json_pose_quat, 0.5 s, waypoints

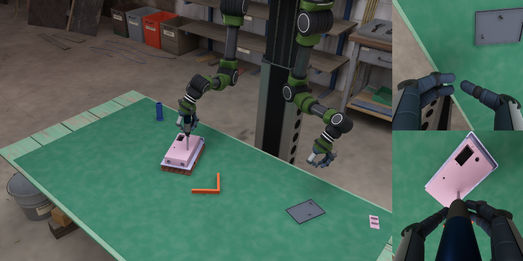R 525 -138 220, 1 -2 -100, -97 25 -2, 26, tips 0 -21 144, 12 21 145, -12 21 145. L 263 441 133, 0 -1 -100, 87 -50 1, 8, tips 0 13 130, 12 -12 131, -12 -12 131. Base. Camera 1633 961 1231, -61 -57 -55, -68 73 -1
{"right": {"position": [0.525, -0.138, 0.220], "rotation": [0.003, 0.612, -0.791, 0.012], "gripper": 0.026, "thumb": [0.000, -0.021, 0.144], "index": [0.012, 0.021, 0.145], "middle": [-0.012, 0.021, 0.145]}, "left": {"position": [0.263, 0.441, 0.133], "rotation": [0.003, 0.866, 0.500, 0.000], "gripper": 0.008, "thumb": [0.000, 0.013, 0.130], "index": [0.012, -0.012, 0.131], "middle": [-0.012, -0.012, 0.131]}, "base": [0.000, 0.000, 0.000]}

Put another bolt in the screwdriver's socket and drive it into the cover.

{"right": {"position": [0.523, -0.139, 0.206], "rotation": [0.006, 0.612, -0.791, 0.009], "gripper": 0.011, "thumb": [0.000, -0.001, 0.136], "index": [0.012, 0.006, 0.141], "middle": [-0.012, 0.006, 0.140]}, "left": {"position": [0.264, 0.441, 0.133], "gripper": 0.009}}
